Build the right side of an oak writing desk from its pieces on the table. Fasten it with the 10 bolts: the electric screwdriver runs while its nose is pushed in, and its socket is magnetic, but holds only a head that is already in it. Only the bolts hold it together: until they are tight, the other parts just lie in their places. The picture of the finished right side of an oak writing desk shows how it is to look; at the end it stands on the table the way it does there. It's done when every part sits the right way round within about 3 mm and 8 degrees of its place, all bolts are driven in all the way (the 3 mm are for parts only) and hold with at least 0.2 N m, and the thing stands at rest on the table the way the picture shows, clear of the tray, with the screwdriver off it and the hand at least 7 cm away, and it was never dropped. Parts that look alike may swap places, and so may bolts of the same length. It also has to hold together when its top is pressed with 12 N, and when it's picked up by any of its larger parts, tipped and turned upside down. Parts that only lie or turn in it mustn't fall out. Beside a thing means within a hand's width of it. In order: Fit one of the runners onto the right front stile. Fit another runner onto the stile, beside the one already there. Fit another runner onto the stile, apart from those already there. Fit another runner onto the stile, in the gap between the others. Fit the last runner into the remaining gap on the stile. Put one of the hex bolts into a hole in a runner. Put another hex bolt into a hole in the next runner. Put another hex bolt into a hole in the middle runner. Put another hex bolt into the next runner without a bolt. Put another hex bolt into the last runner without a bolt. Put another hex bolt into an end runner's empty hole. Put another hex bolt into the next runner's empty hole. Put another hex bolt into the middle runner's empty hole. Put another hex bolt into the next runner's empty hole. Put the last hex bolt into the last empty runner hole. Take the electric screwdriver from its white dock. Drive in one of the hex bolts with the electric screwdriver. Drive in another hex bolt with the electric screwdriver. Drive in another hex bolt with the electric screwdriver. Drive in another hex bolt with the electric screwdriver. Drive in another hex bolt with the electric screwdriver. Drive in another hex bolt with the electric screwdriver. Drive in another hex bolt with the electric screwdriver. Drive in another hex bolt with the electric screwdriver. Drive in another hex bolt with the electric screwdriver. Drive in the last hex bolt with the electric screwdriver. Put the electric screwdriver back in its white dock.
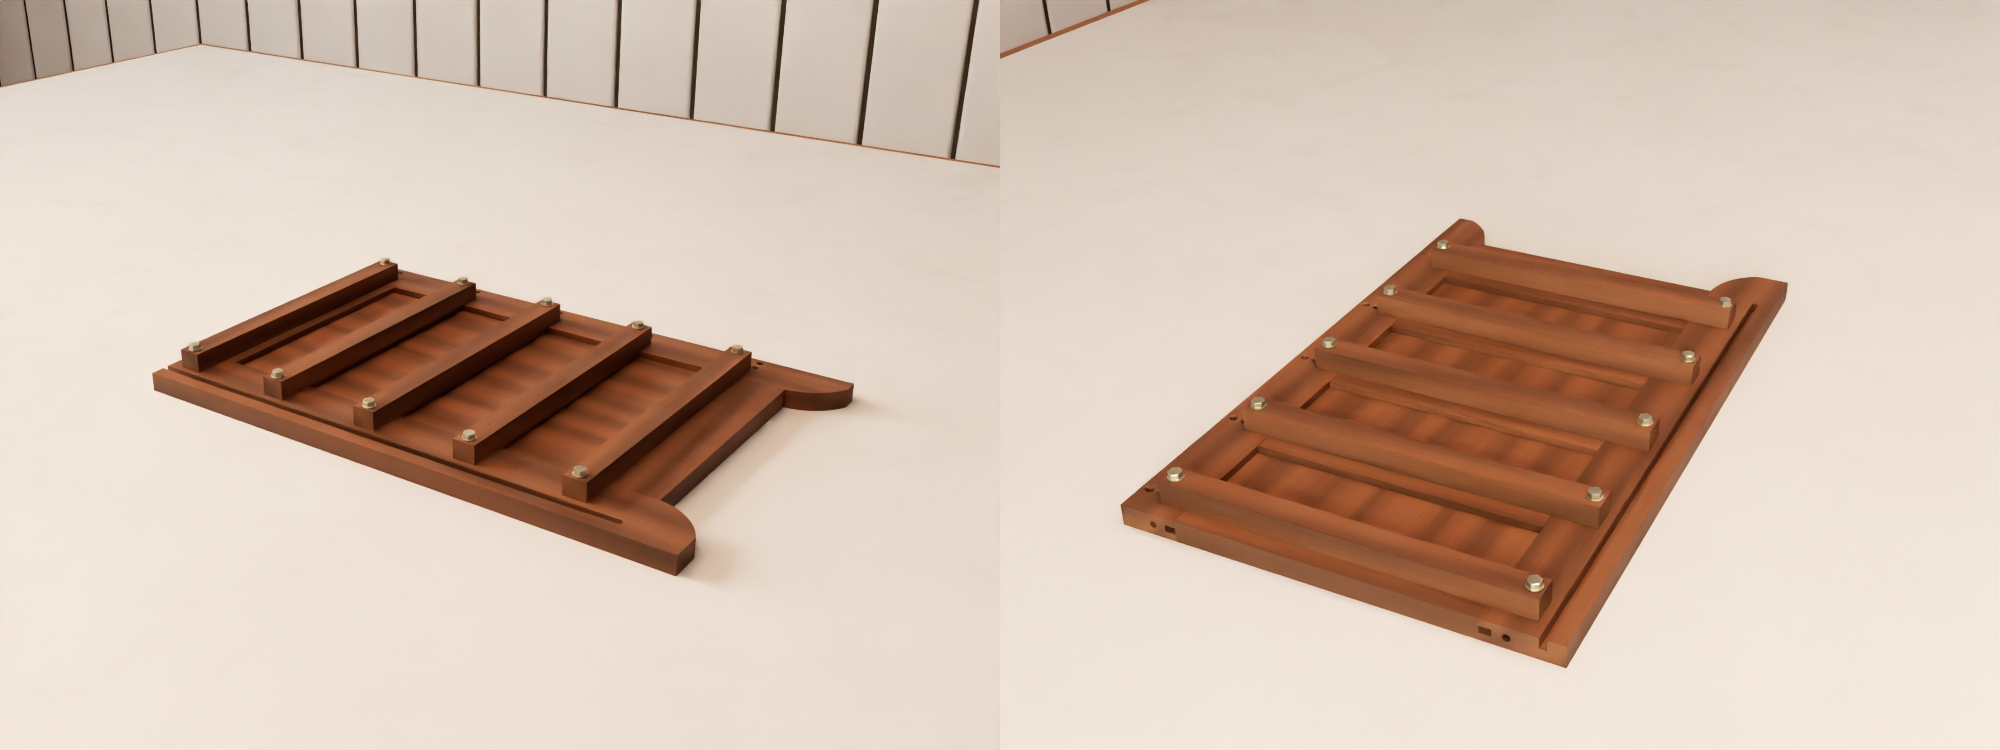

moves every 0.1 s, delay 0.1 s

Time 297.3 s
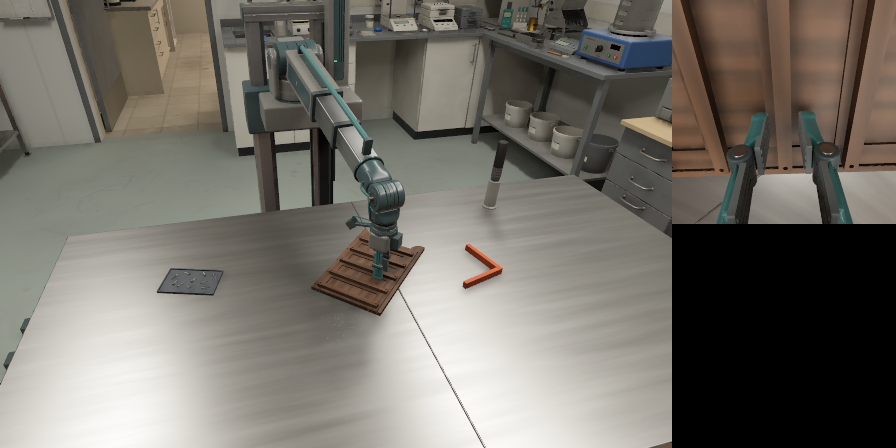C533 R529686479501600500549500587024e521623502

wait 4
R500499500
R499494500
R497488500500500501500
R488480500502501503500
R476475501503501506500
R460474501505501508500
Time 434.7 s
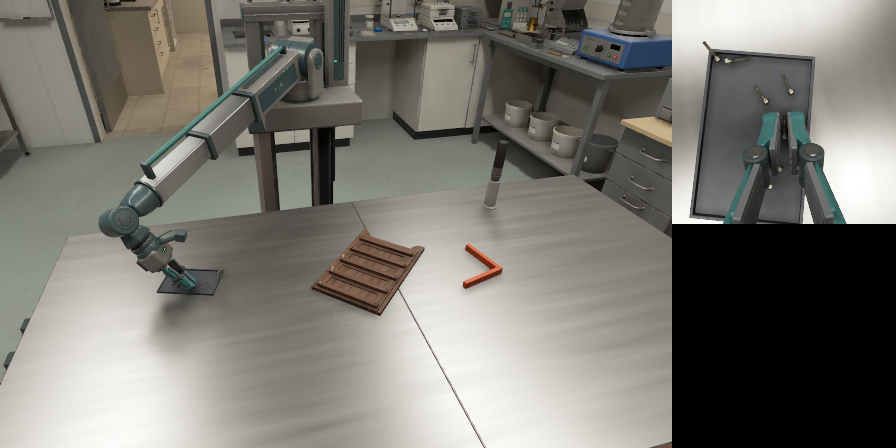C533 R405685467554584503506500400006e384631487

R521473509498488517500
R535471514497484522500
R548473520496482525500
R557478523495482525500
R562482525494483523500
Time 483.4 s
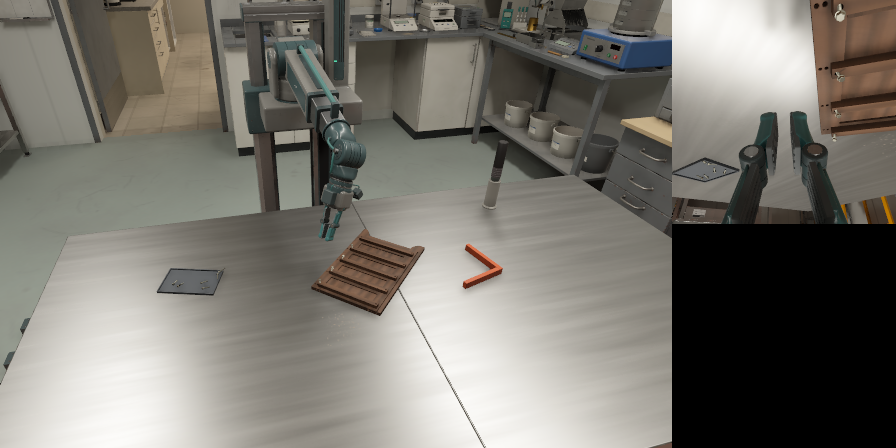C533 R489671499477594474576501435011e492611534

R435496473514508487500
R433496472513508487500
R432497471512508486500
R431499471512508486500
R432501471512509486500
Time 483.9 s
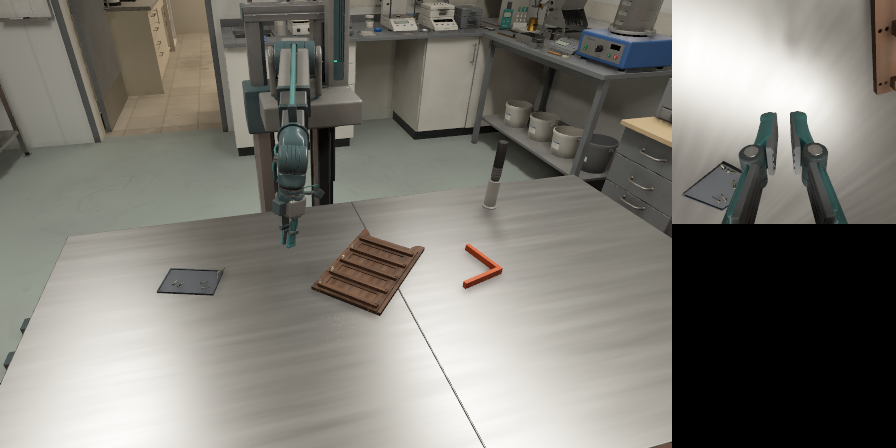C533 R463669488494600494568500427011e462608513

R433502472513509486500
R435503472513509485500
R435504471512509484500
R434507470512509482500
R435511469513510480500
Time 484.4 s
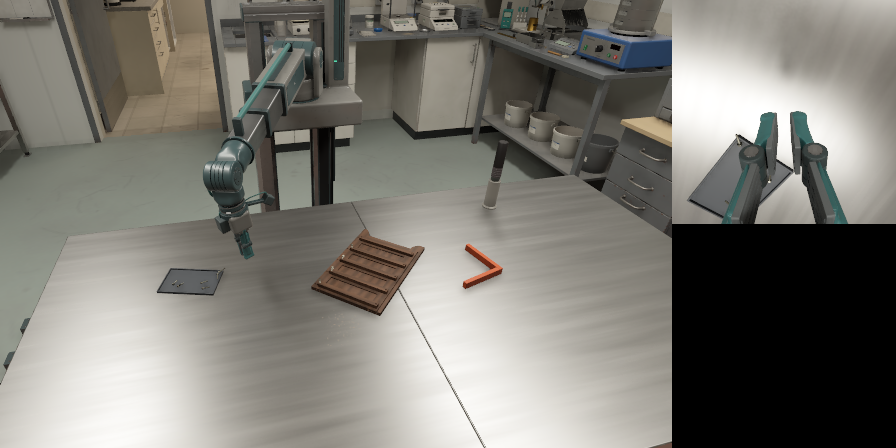C533 R437670477515598511558500419011e429611492

R437515469514511478500
R448518475513511479500
R463519482511510481500
R479517491508507486500
R490514497
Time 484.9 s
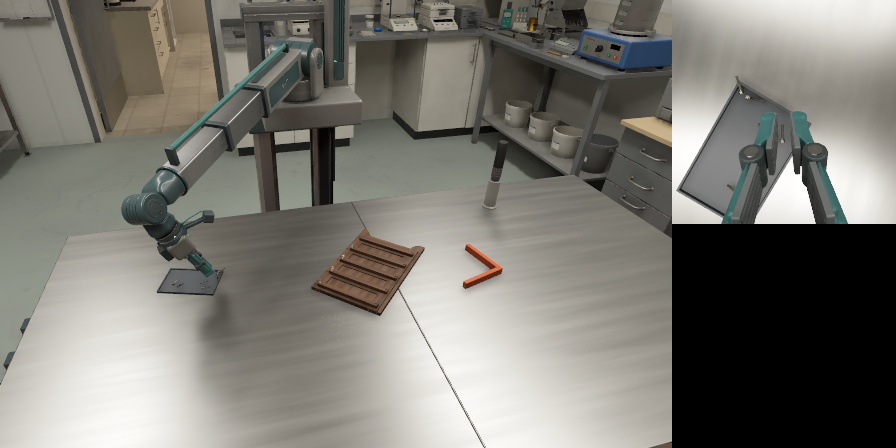C533 R416676466544587523546500411011e398623475

R496510500502502496500
hold
hold
hold
hold
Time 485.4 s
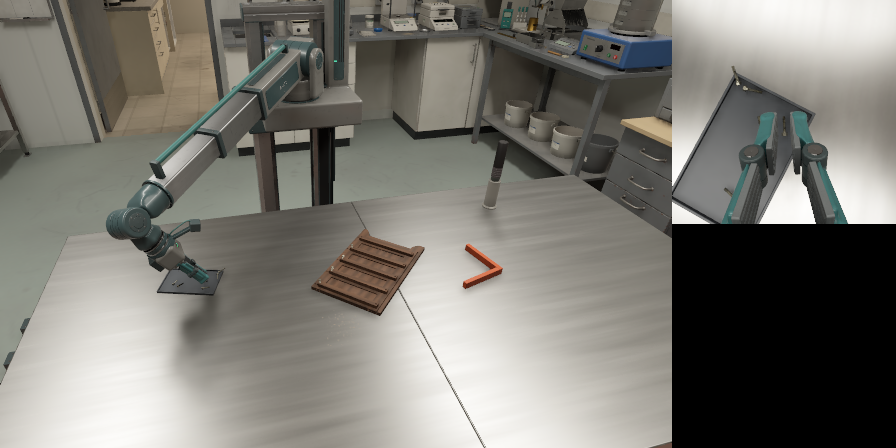C533 R415679466549584524544500410010e395626475

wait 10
R500502500
R500506500
R500511500500499500500
R501516501
R501518501
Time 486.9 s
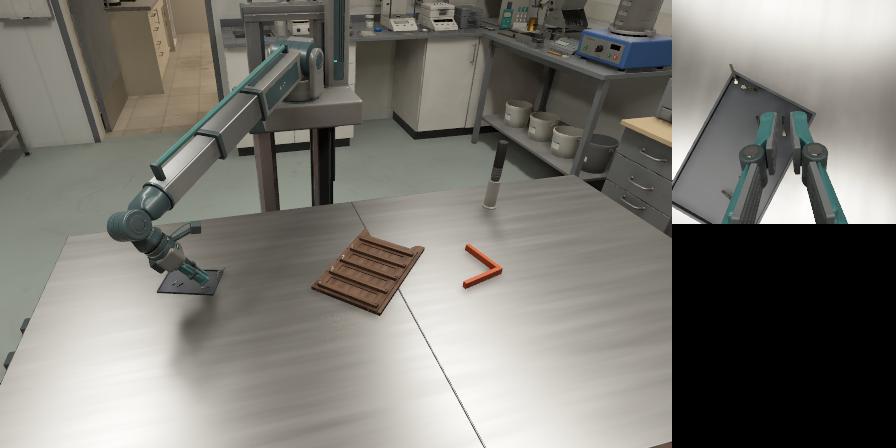C533 R415681466549584524545500410011e395628475

R501516501
R500512500
R500509500
hold
hold
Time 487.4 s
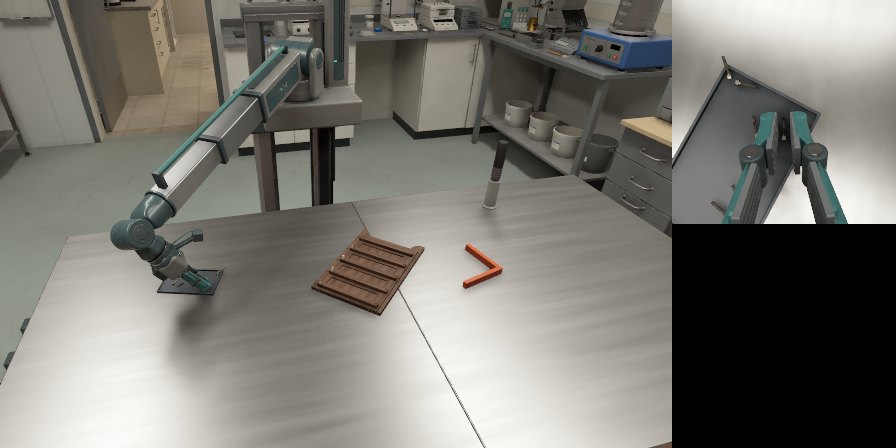C533 R415686466549584524545500411010e395633475

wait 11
R500501500
hold
R500502500500500500490
hold
hold
hold
hold
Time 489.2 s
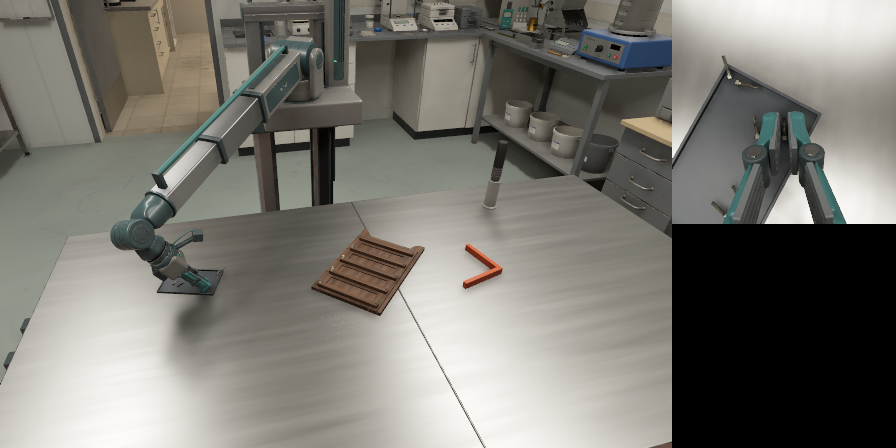C533 R415686466549584524545500411006e395633475

hold
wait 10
R501499500
R501493500499499501500
R506484504497497505500
R515474510494494512500
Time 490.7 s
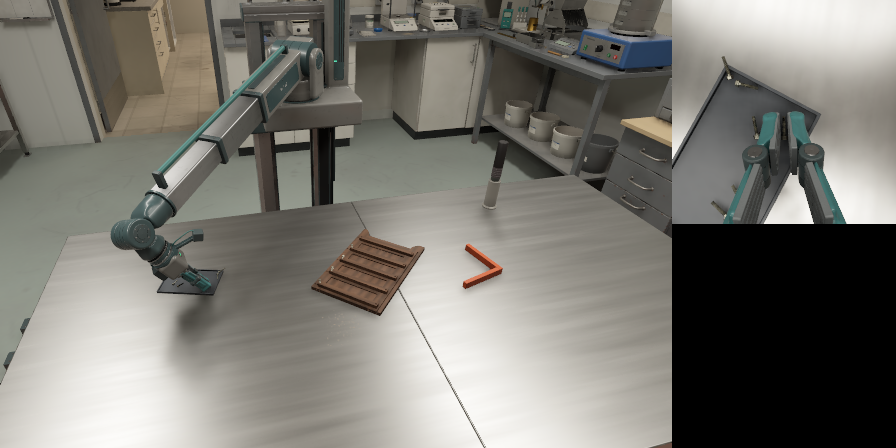C533 R415685466548585524546499411006e396631475

R527469517490492518500
R540470524488490521500
R550475528487490522500
R557481531487490521500
R561486532487491519500
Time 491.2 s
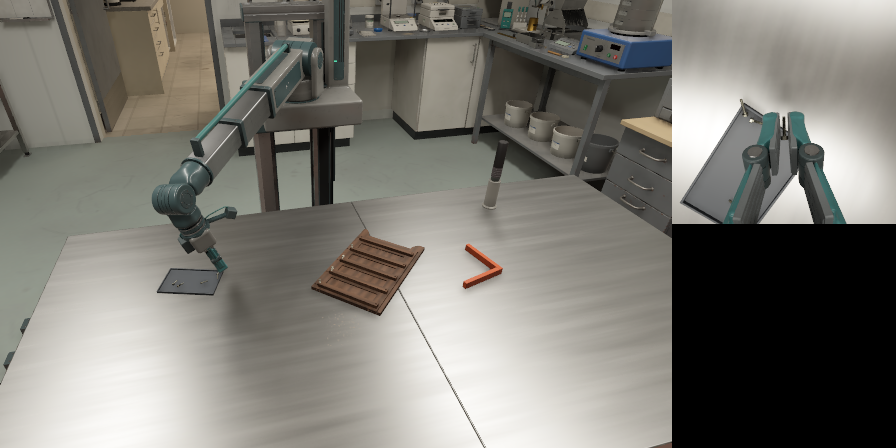C533 R430674475521597515556500417006e424615490

R565487533487492517500
R566488534487492515500
R566489535487492514500
R565492534488492514500
R565494532488492513500
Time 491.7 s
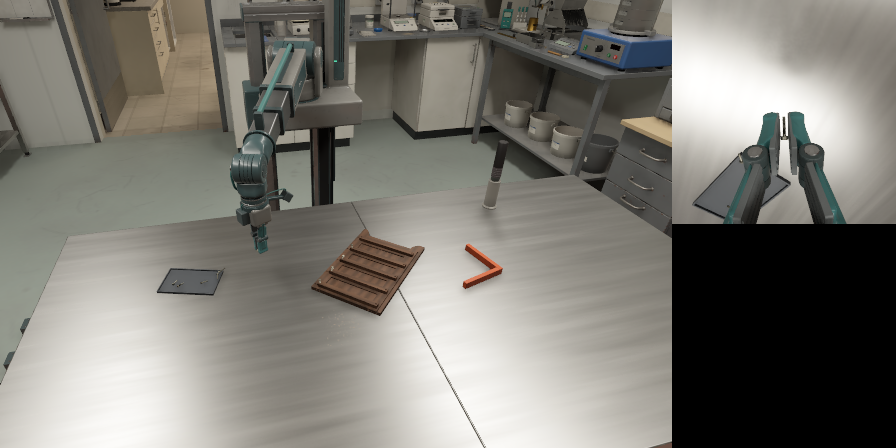C533 R456670489498600498565500424006e457609514

R565496531488493513500
R563498533487493513500
R562500534487493513500
R561500534486492512500
R561501533486492512500
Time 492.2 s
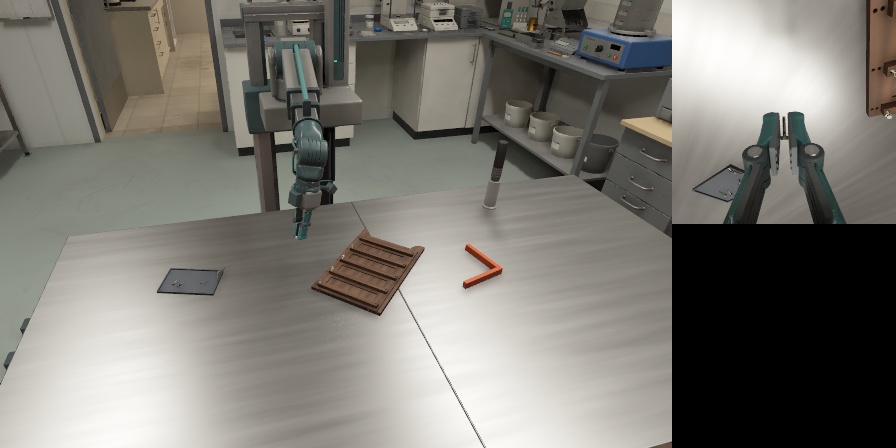C533 R481669502481596480572500431006e486609536

R562500532485492512500
R564502533484491512500
R566505536483491513500
R565510537482490514500
R563516536479489514500
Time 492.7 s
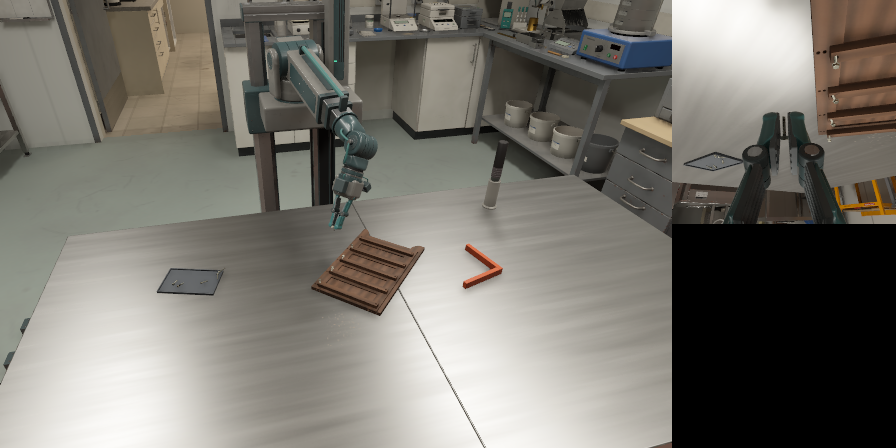C533 R506671515468584457580500440006e512615560

R554520529479489514500
R541521521480490512500
R526520512485492508500
R513517506491495505500
R505512502
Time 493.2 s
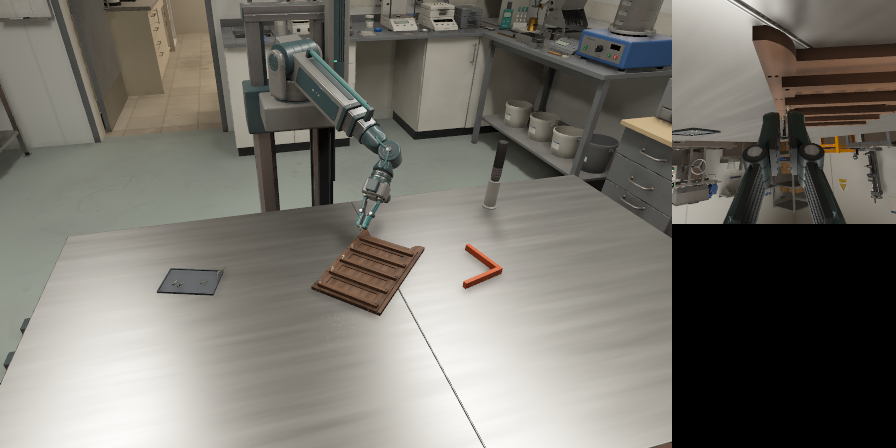C533 R521678523463565434587500450006e527630577

R501507501
hold
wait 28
R500501500
R501503500
R501505500
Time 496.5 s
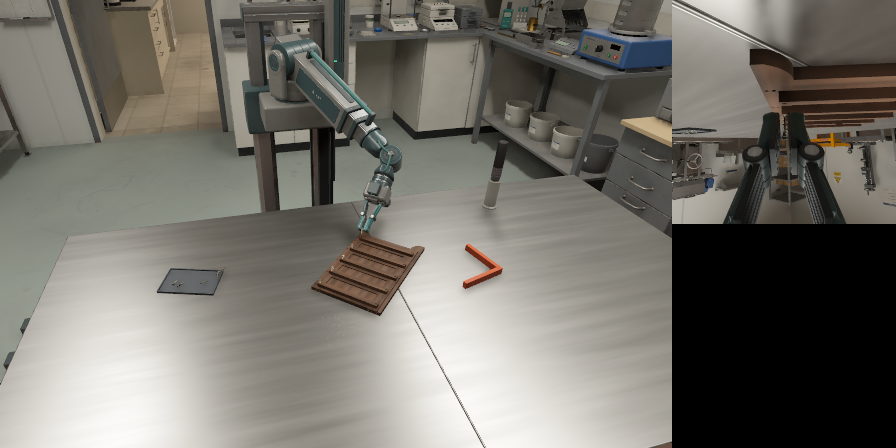C533 R521680523462564433587500451006e527632577

R501506499
R500506499
R500506499
R500505499
R500504500
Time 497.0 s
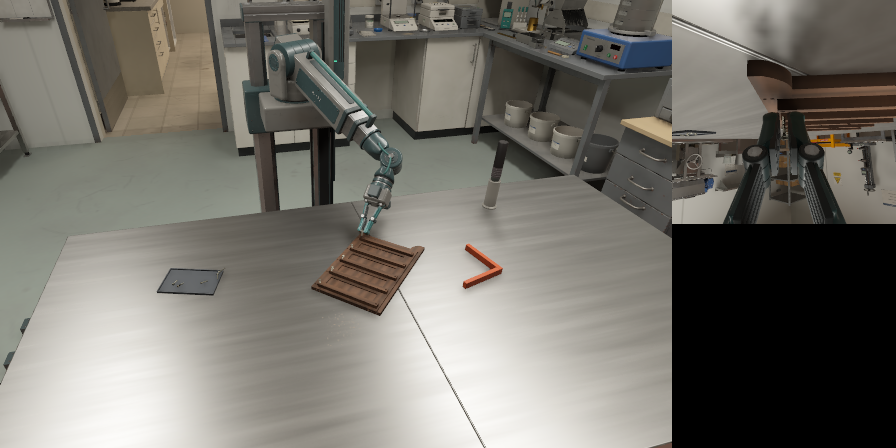C533 R521682523462564433587500451006e527634577

R499504500
R499503500
R499503500
hold
R500502500
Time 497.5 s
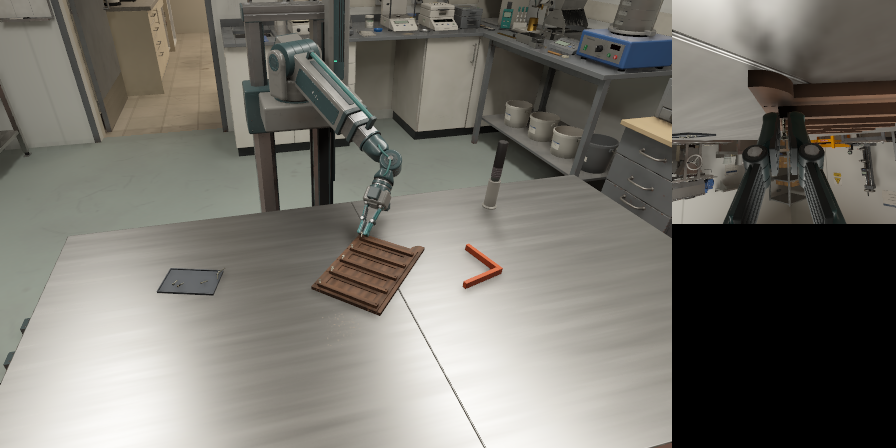C533 R521684523462564433587500451006e527635577

R500502500
hold
hold
hold
hold
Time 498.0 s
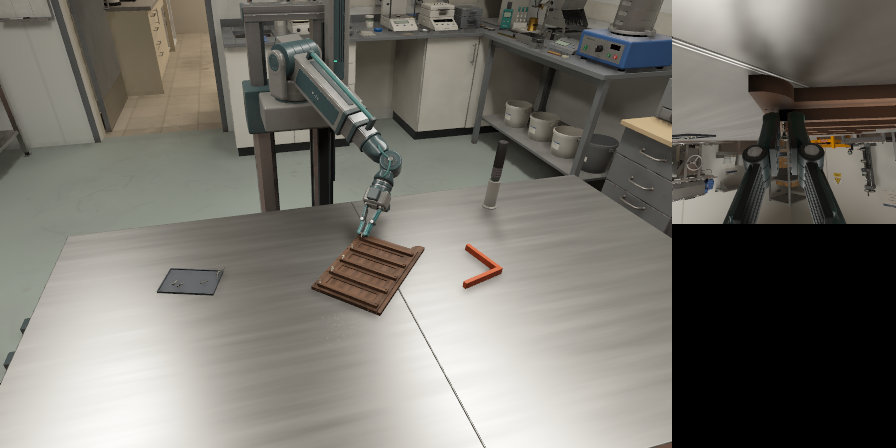C533 R521684523462564433587500451006e527635577

hold
hold
hold
hold
R500500500500500500514
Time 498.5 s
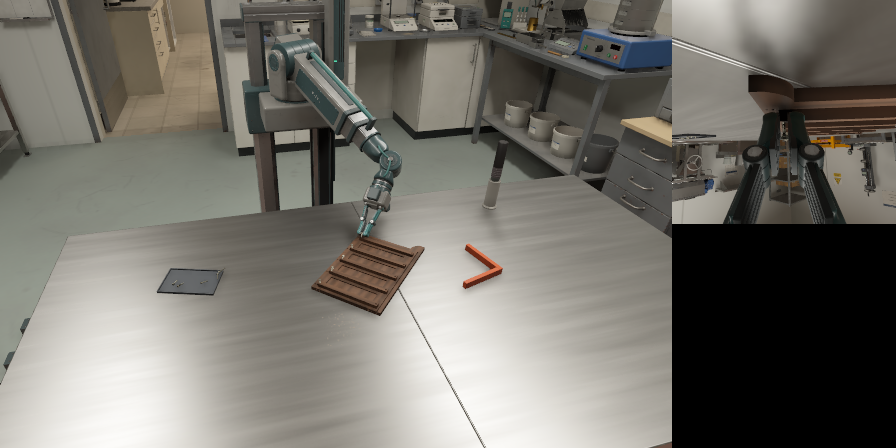C533 R521684523462564433587500451006e527635577

R500500500500500500504
hold
hold
hold
hold
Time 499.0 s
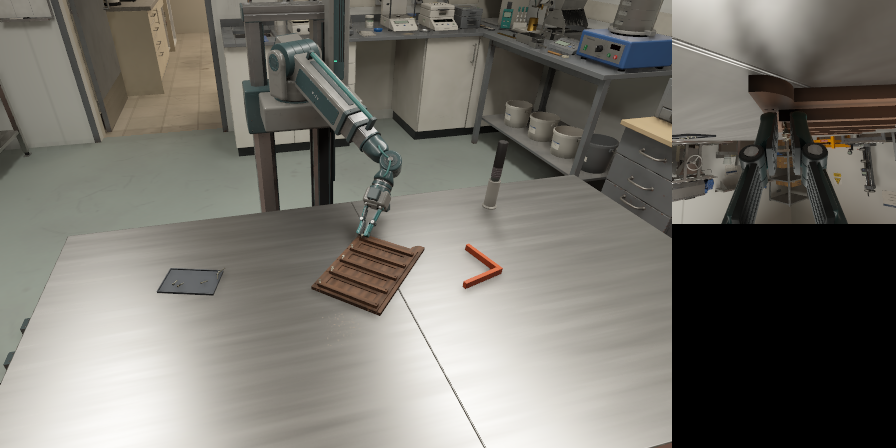C533 R521684523463564433587500451010e527635577

hold
hold
hold
hold
hold
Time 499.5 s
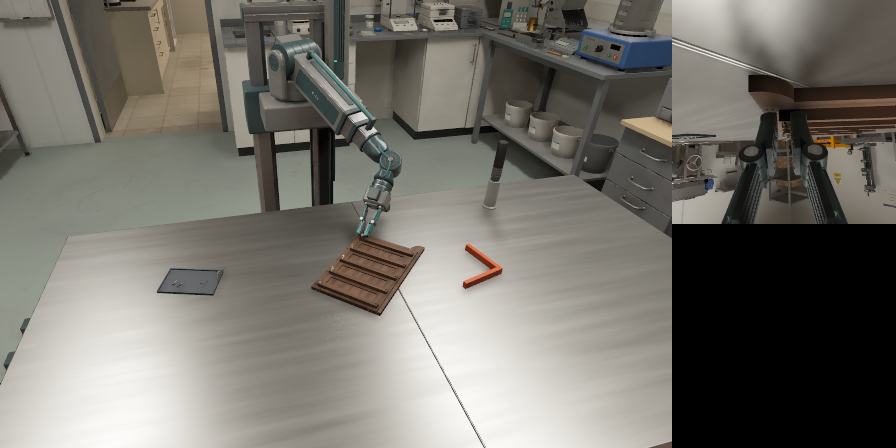C533 R521684523463564433587500451010e527635577

hold
hold
hold
hold
hold
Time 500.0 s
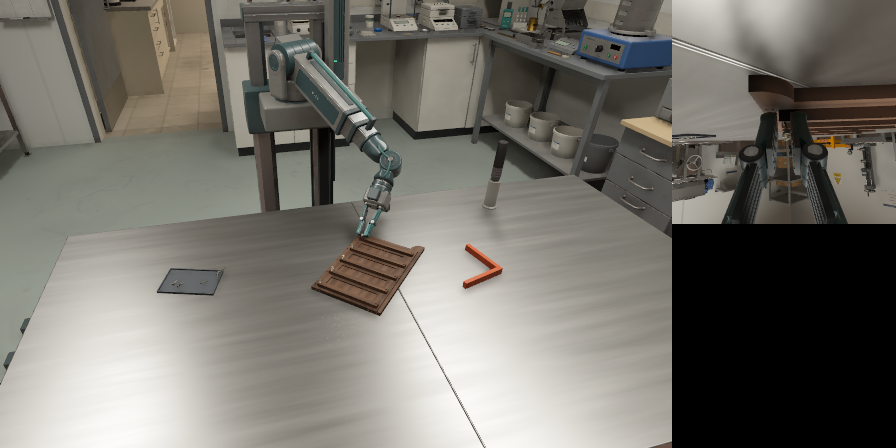C533 R521684523463564433587500451010e527635577

hold
hold
hold
hold
hold
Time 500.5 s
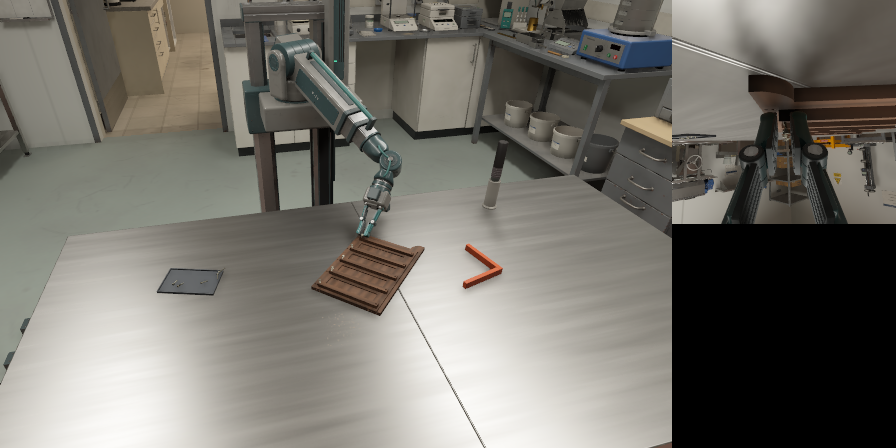C533 R521684523463564433587500451010e527635577

hold
hold
hold
hold
hold
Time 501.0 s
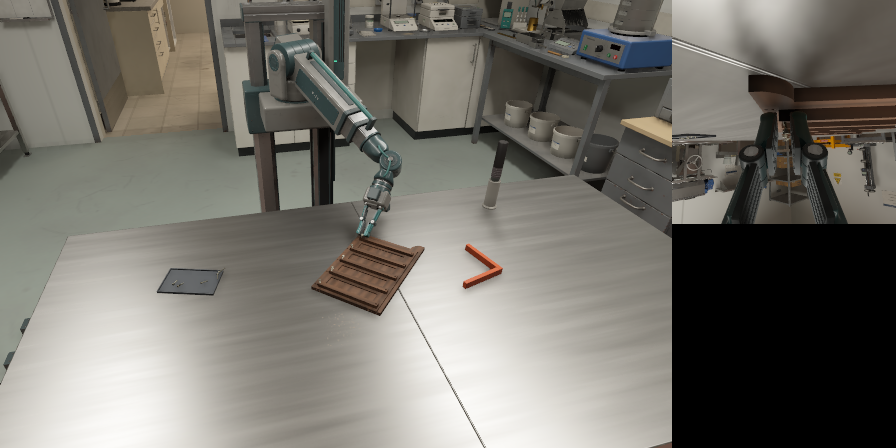C533 R521684523463564433587500451010e527635577

hold
hold
hold
hold
hold
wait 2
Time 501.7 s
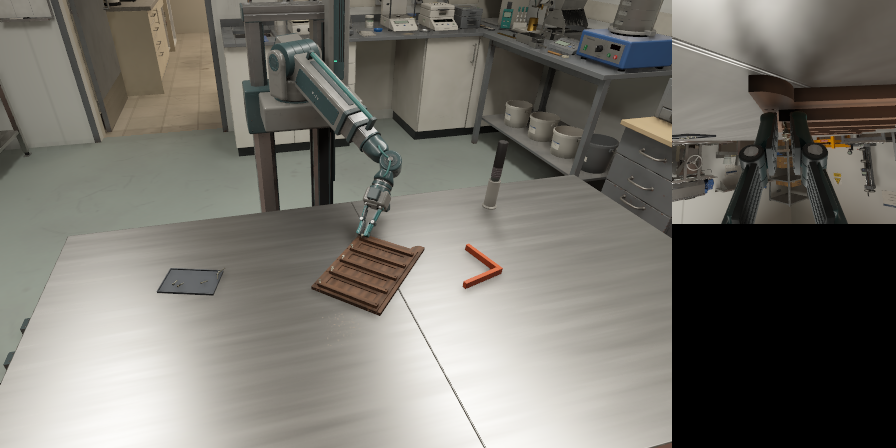C533 R521684523463564433587500451010e527635577

hold
hold
hold
hold
hold
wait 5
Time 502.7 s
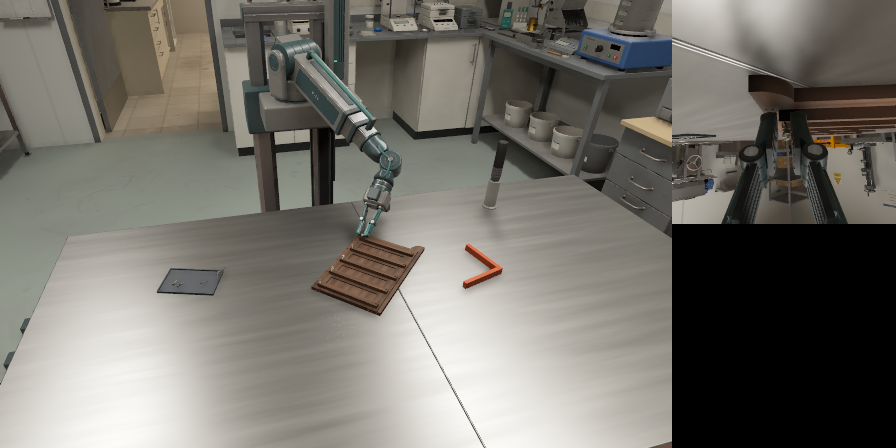C533 R521684523463564433587500451010e527635577

hold
hold
hold
hold
hold
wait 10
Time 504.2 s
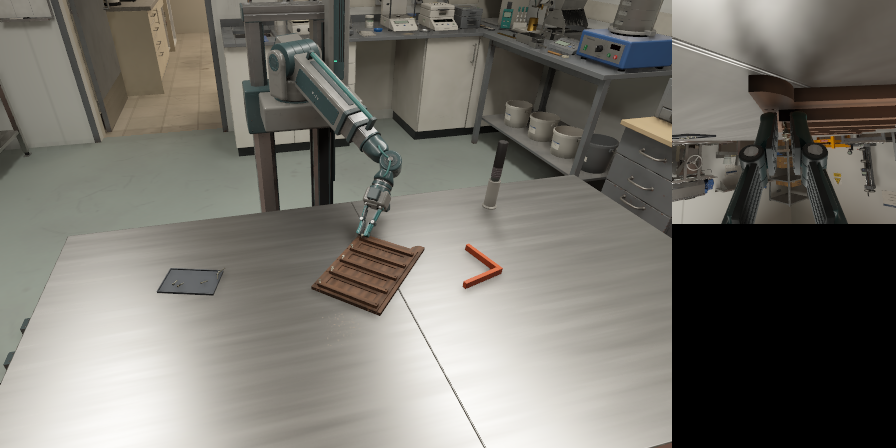C533 R521684523463564433587500451010e527635577

hold
hold
hold
hold
hold
hold
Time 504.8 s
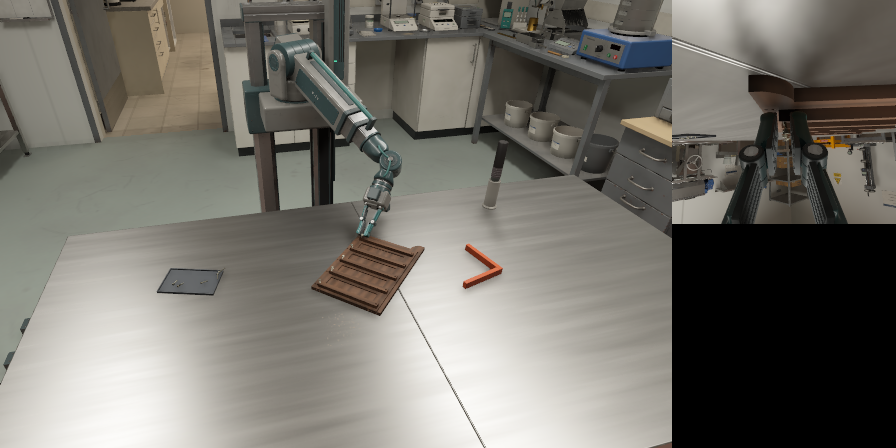C533 R521684523463564433587500451010e527635577

hold
hold
hold
hold
hold
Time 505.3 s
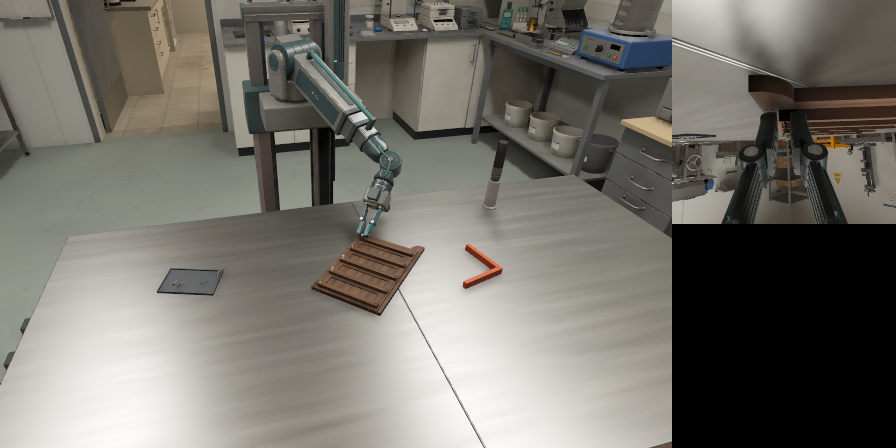C533 R521684523463564433587500451010e527635577

hold
hold
hold
hold
hold
hold
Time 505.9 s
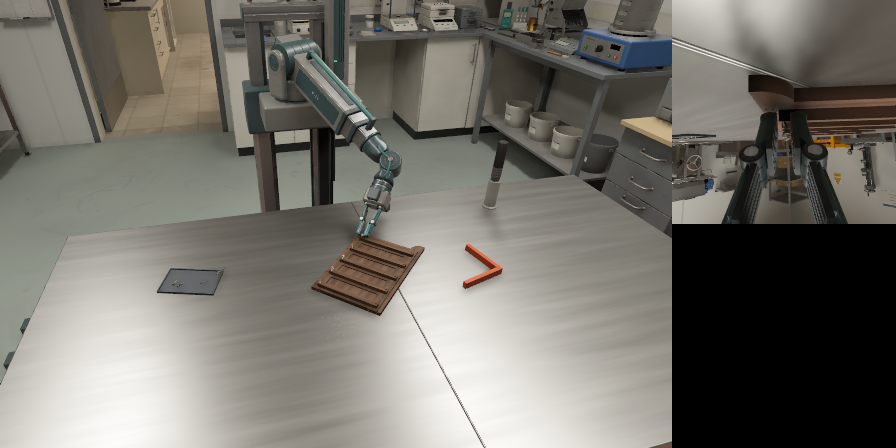C533 R521684523463564433587500451010e527635577

hold
hold
hold
hold
hold
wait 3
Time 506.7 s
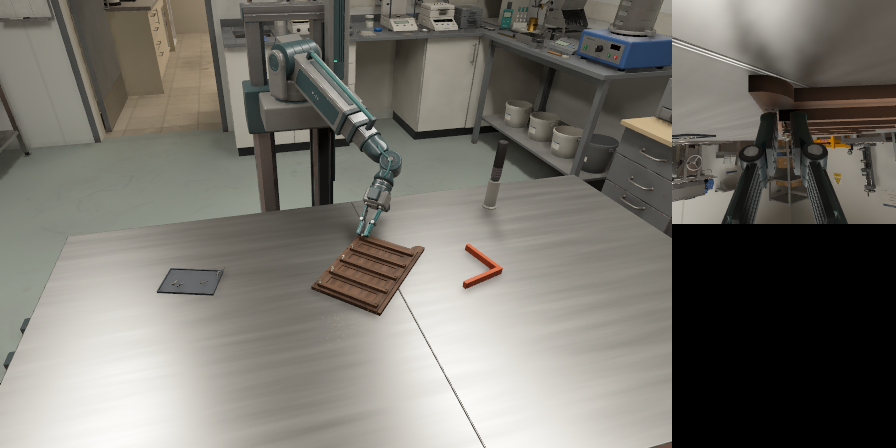C533 R521684523463564433587500451010e527635577

hold
hold
hold
hold
hold
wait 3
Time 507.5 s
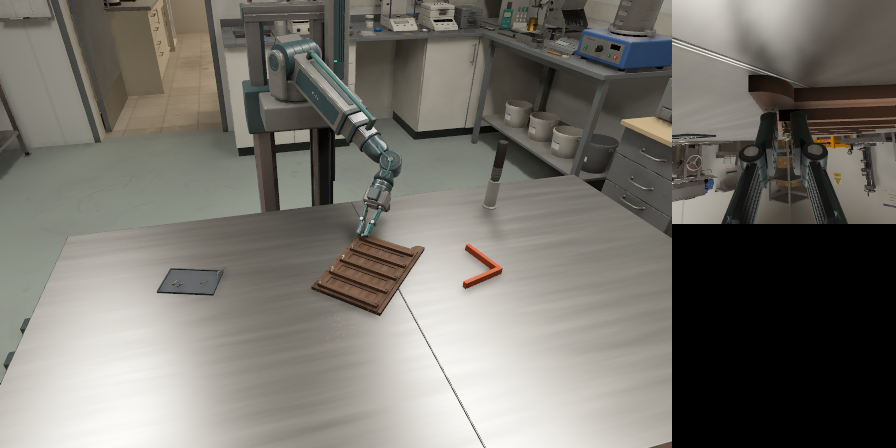C533 R521684523463564433587500451010e527635577

hold
hold
hold
hold
R500496500
R499491500501501499500
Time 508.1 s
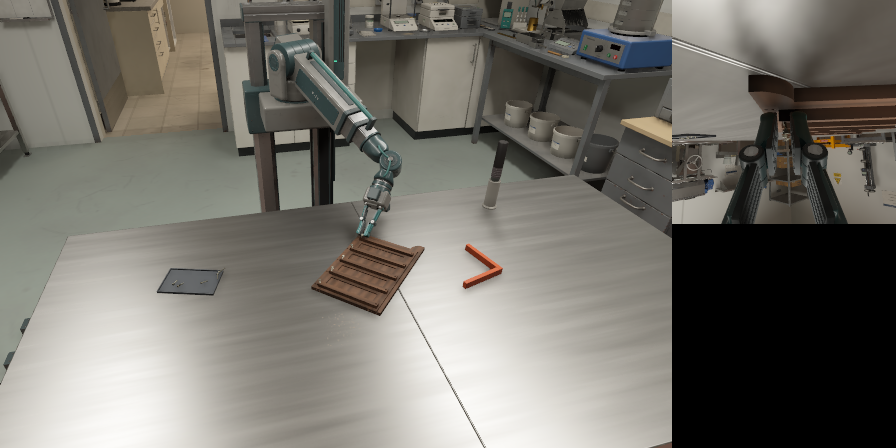C533 R521684523463564433587500451010e527635577

R491483497506502496500
R480477492513504492500
R464474485519506489500
R451475479521507487500
R442479475521507487500
